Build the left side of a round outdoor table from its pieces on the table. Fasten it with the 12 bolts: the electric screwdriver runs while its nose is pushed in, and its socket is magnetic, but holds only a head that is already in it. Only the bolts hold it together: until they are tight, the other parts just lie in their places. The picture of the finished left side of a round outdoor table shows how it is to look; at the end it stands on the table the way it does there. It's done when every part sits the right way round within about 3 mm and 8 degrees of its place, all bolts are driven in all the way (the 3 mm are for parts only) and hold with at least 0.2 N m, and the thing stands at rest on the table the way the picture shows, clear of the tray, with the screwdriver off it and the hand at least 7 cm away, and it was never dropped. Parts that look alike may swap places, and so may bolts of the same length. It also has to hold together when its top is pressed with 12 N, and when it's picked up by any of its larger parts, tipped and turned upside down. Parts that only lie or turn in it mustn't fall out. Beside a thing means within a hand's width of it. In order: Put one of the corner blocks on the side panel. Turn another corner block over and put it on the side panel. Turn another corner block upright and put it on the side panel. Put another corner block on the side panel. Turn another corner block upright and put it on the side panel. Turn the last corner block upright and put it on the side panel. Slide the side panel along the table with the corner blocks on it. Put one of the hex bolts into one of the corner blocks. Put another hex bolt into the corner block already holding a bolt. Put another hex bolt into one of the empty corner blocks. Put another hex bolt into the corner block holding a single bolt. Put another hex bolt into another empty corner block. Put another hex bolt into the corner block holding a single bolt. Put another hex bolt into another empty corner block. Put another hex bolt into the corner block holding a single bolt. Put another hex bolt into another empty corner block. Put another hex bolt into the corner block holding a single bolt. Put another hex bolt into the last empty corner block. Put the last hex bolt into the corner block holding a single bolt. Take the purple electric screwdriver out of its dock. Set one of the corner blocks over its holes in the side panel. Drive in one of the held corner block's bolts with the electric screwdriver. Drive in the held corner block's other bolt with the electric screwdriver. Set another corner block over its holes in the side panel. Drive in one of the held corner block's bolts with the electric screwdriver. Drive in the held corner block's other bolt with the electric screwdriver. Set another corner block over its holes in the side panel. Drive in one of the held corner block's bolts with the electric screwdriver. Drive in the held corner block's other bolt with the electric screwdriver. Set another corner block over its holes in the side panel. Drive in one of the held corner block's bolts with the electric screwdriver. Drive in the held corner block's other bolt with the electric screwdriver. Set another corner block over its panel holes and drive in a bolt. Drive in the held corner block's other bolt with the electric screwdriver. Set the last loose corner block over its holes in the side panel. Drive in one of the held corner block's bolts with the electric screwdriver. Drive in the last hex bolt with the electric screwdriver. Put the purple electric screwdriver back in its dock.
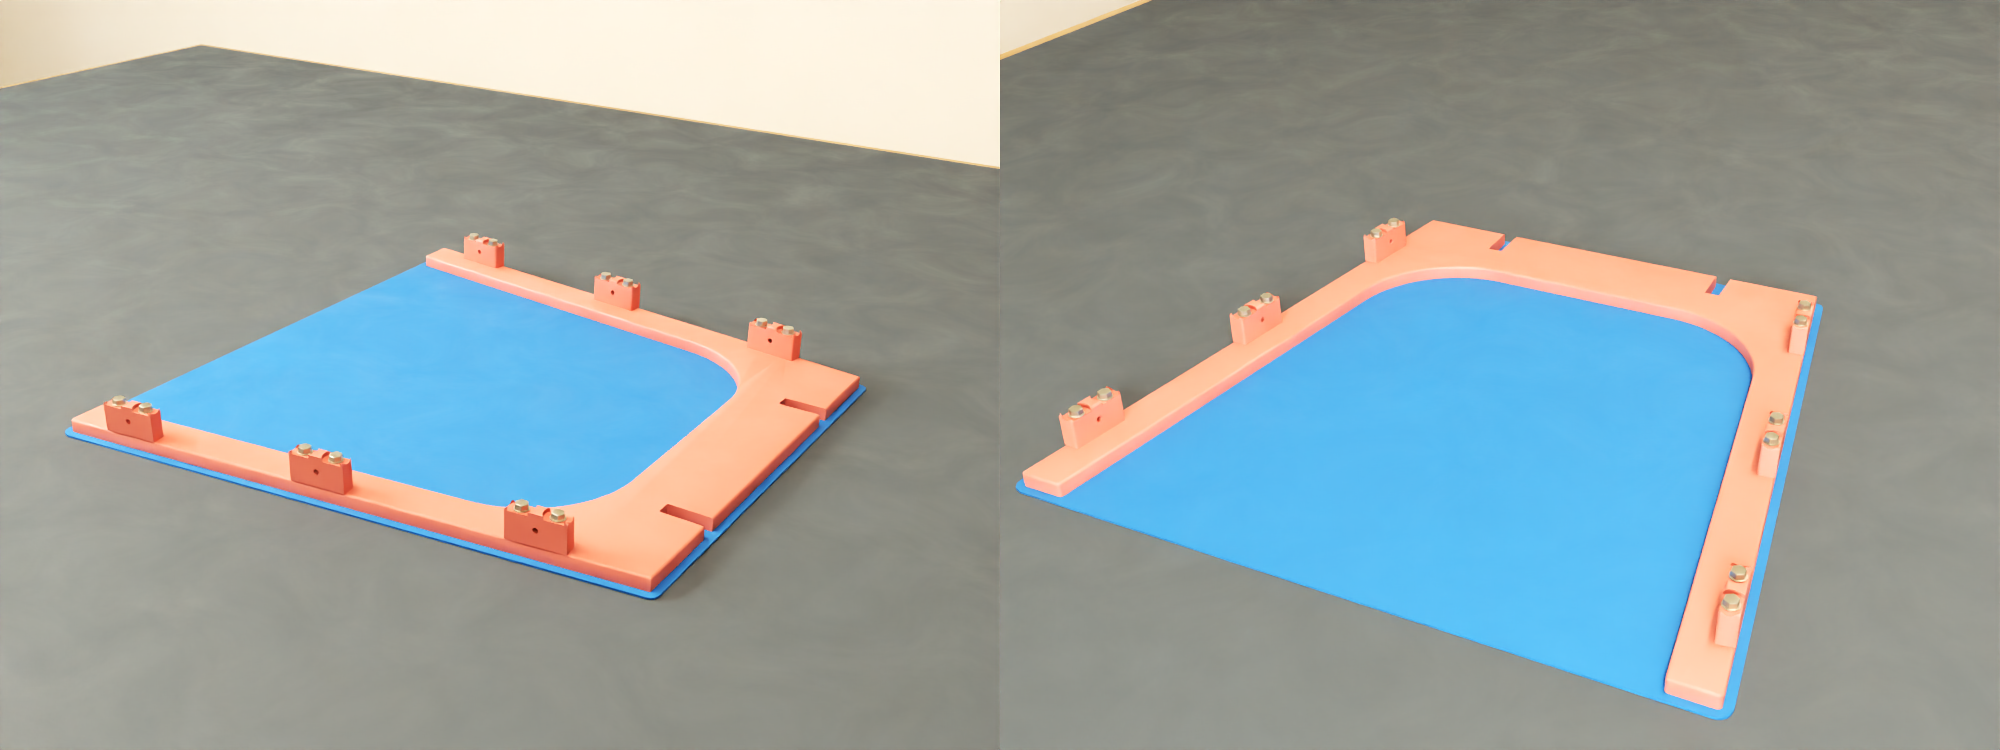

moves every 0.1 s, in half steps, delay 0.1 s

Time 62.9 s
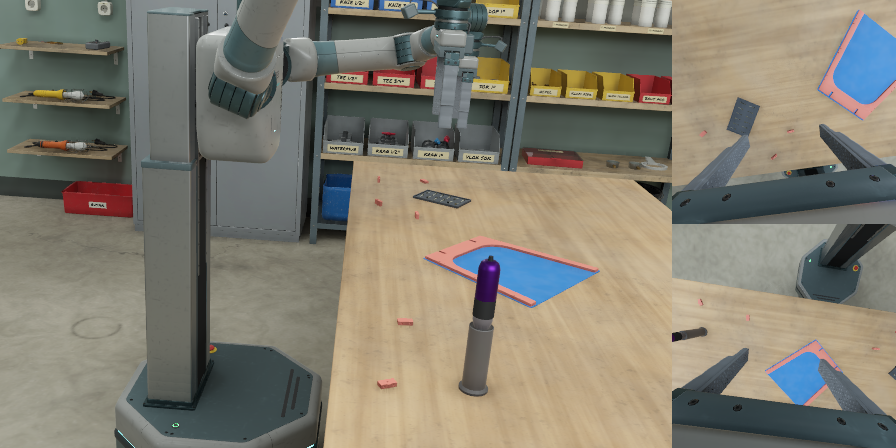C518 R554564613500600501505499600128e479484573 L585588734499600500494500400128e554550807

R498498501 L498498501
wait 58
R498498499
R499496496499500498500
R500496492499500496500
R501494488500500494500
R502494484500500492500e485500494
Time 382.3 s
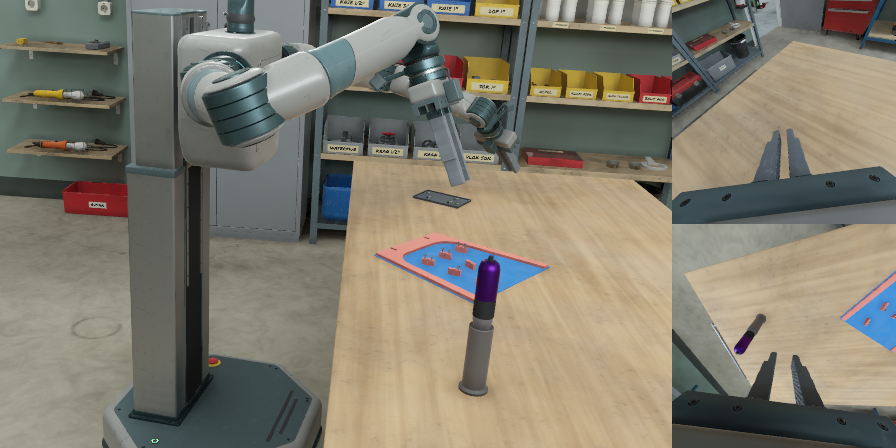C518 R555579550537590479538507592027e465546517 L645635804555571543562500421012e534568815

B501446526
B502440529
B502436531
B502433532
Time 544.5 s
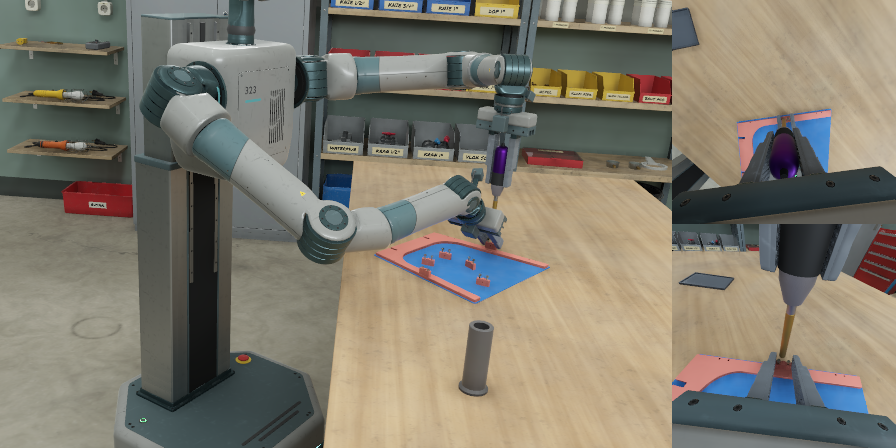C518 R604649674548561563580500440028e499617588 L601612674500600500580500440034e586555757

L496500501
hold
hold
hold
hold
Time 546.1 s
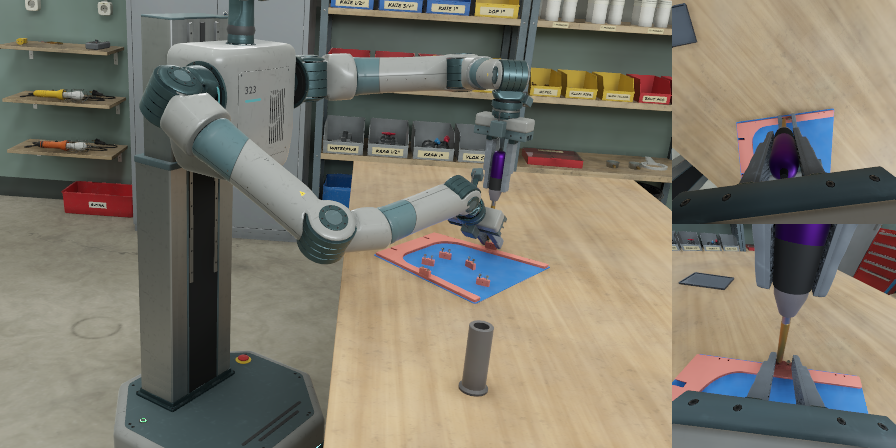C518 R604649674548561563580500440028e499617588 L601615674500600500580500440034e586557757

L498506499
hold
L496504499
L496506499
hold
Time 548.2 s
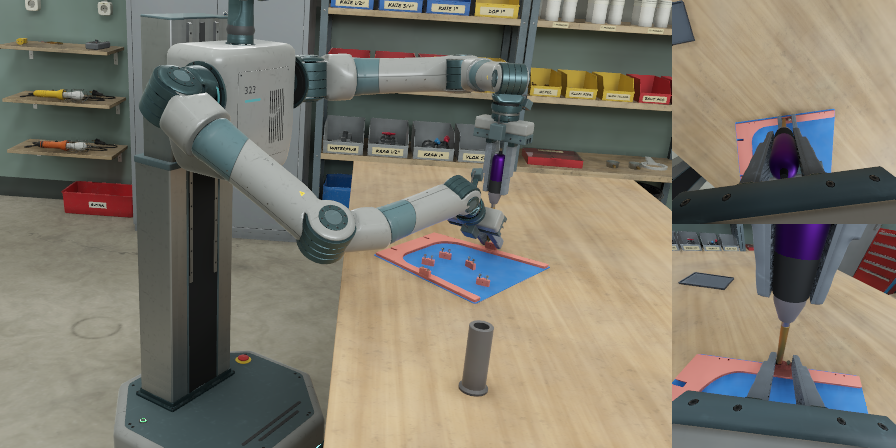C518 R604649674548562563580500440028e499617588 L601617674500600499580500440034e586558758

hold
L496506499
hold
L496508499
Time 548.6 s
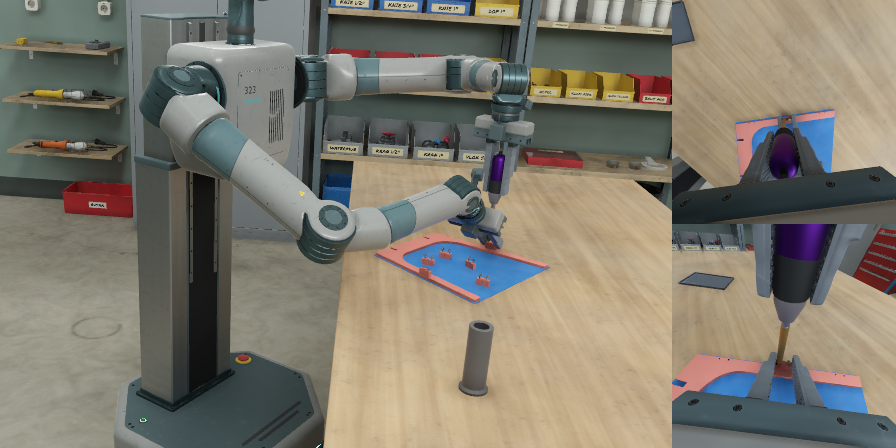C518 R604649674548562563580500440028e499617588 L601617674500600499580500440034e586558758

hold
hold
hold
hold
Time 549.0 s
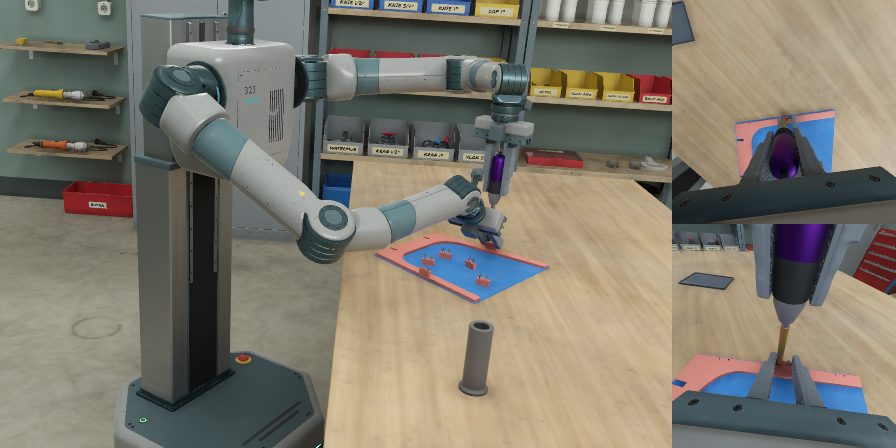C518 R604649674548561563580500440028e499617588 L600617674500600500580500440034e586558757

hold
hold
L498508501
hold
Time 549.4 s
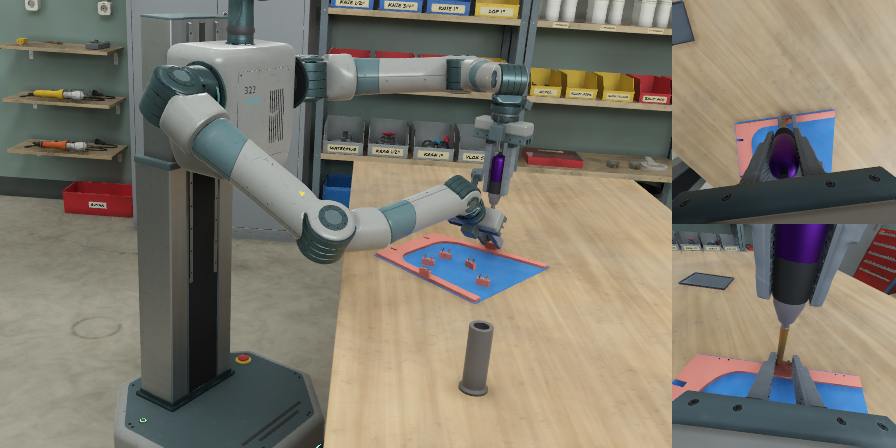C518 R604649674548561563580500440028e499617588 L600617674500600500580500440034e586558757

hold
hold
hold
hold
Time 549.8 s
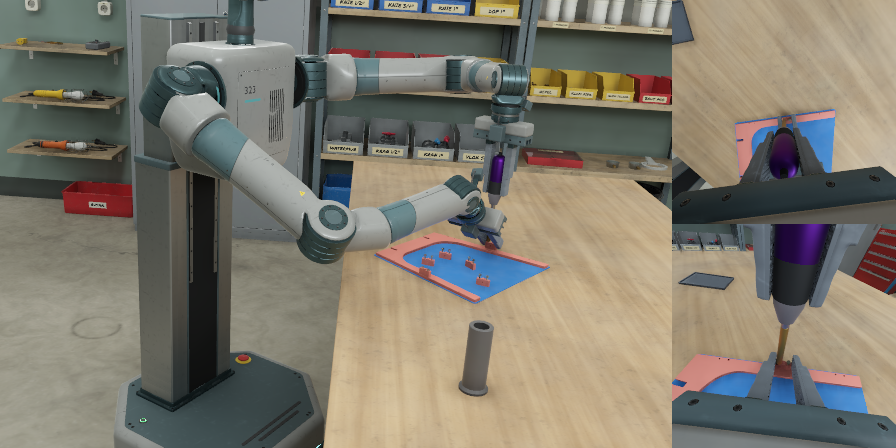C518 R604649674548562563580500440028e499616588 L601618674500600499580500440034e586558758

hold
L496506499
L496508499
hold
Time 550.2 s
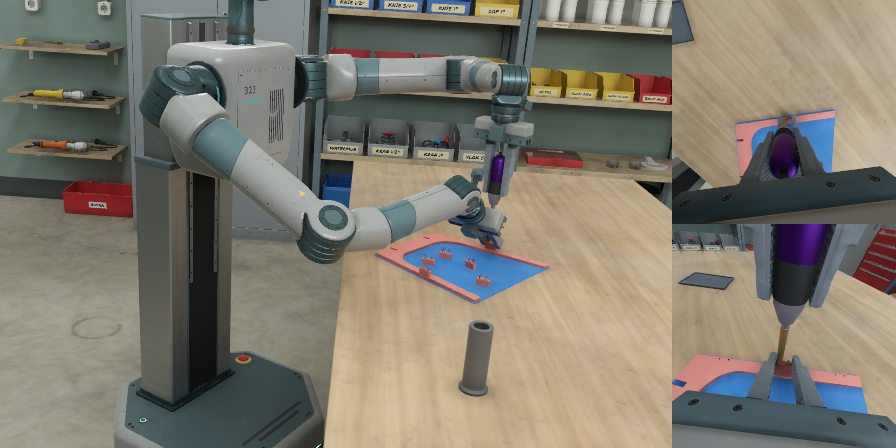C518 R604649674548562563580500440028e499617588 L601618674500600500580500440034e586558758

hold
hold
hold
hold
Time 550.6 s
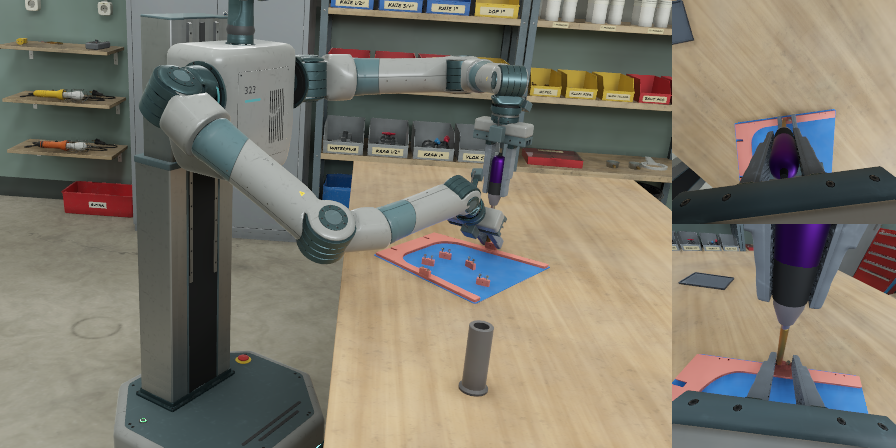C518 R604649674548562563580500440028e499617588 L600618674500600500580500440034e586558757

hold
hold
L498508501
hold
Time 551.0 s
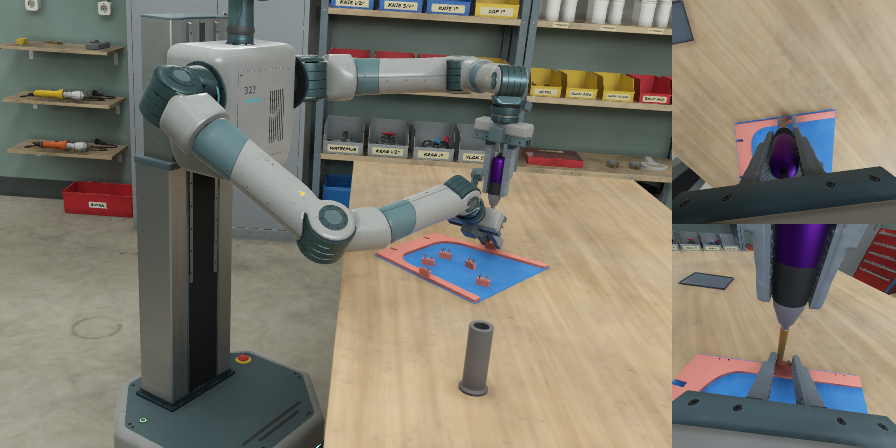C518 R604649674548562563580500440028e499617588 L600618674500600500580500440034e586558757

hold
hold
hold
hold
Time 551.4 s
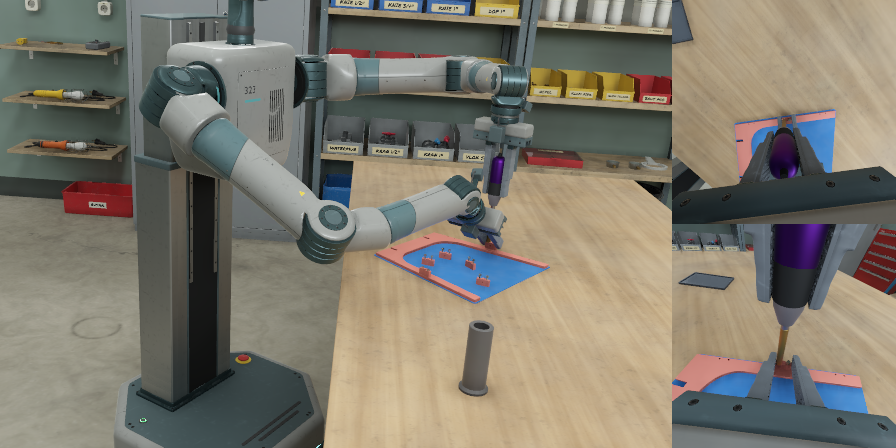C518 R604649674548561563580500440028e499617588 L601618674500600499580500440034e586558758

hold
hold
hold
hold
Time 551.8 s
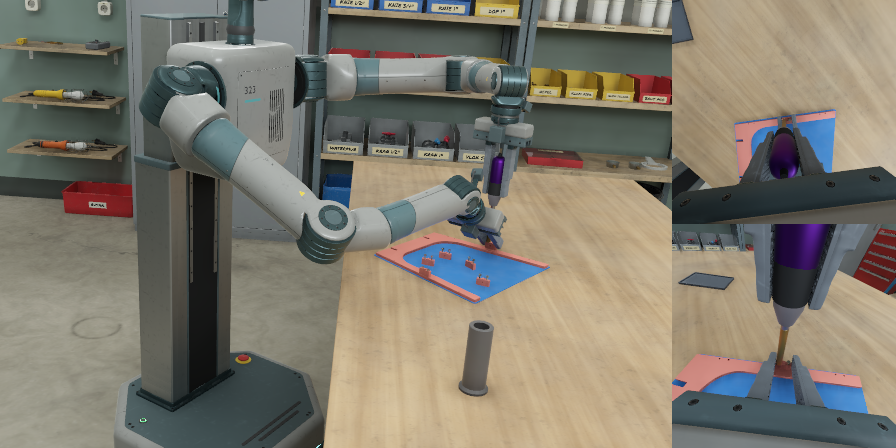C518 R604649674548561563580500440028e499617588 L601618674500600500580500440034e586558758

hold
L496508499
hold
hold
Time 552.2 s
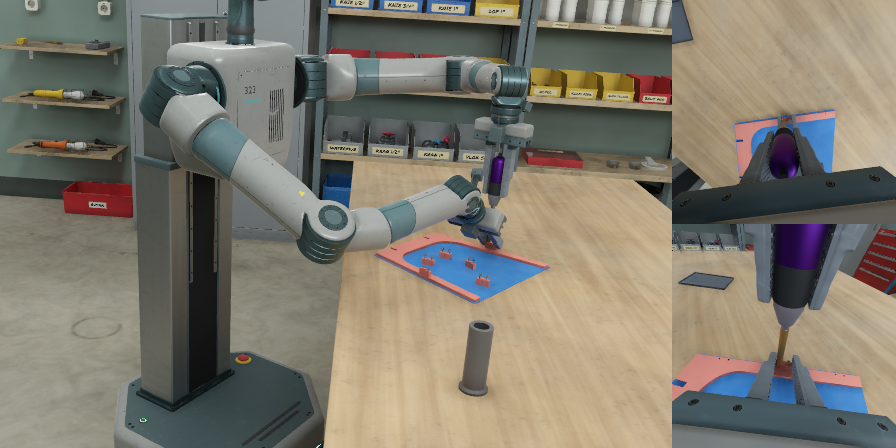C518 R604649674548561563580500440028e499617588 L601618674500600500580500440034e586559758

L498506499
hold
hold
hold
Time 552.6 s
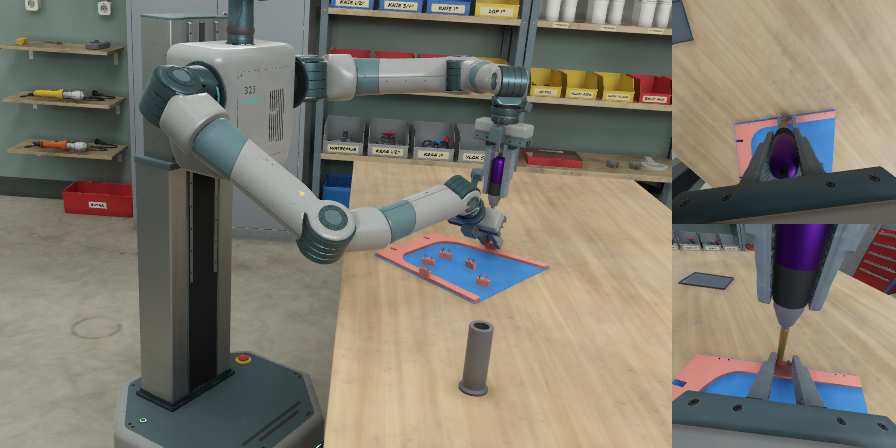C518 R604649674548561563580499440028e499617588 L601619674500600500580500440034e586559757

hold
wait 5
Le501544496
L498504501
L498498501
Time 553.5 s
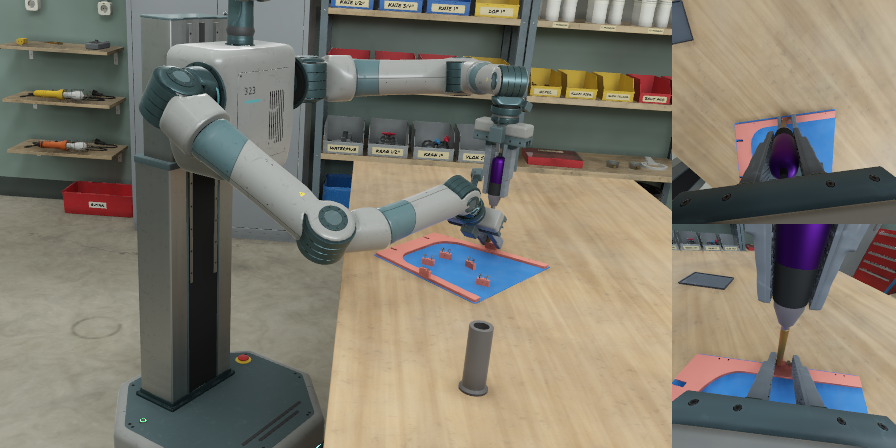C518 R604649674548561563580499440028e499617588 L600619674500600500580500440034e586560757

L498488501
L496478501
L499470498
L503464495
